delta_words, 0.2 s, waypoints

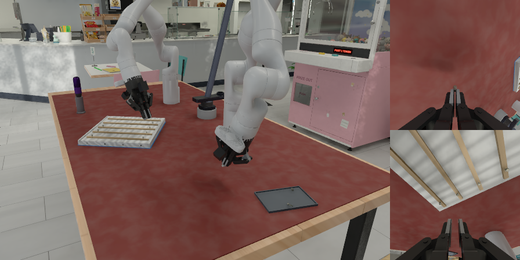R -200 369 1132, 34 90 -25, 61 -1 79, 12. L 102 413 807, -20 87 45, -71 -45 55, 2. Camera 489, 0 36 93, 100 0 0

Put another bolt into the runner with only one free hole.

R left 3 up 18 near 51 tipaway 0 L left 34 up 3 away 19 tipnear 1 cw 8 tipleft 11 close 2
